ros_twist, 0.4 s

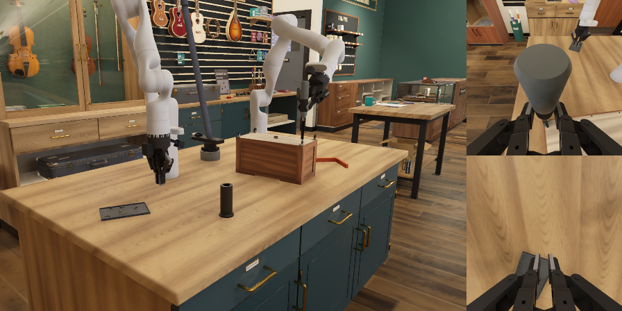R 307 -568 103, 0 0 -100, 99 -10 0, 12. L 548 -55 317, 0 -77 -64, -100 0 -1, 30. Camera 1226 -1304 464, -62 75 -24, 77 64 1

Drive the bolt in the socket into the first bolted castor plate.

right_twist: {linear: {x: -0.058, y: -0.134, z: -0.034}, angular: {x: 0.00, y: 0.00, z: 0.69}}
right_gripper: {position: 0.015}
left_twist: {linear: {x: 0.000, y: 0.000, z: 0.000}, angular: {x: 0.00, y: 0.00, z: 0.00}}
left_gripper: {position: 0.000}
